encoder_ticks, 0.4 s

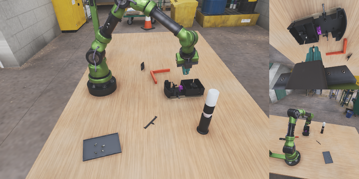R joints 2 30 -19 94 17 73 31, 464 -42 130, 14 36 -92, -99 1 -15, 5. Camera 260 -793 579, -7 80 -60, 100 5 -5
2069,2390,1836,3112,2238,2880,2405,5

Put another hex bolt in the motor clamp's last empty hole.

2010,2536,1788,2926,2089,2879,2488,0
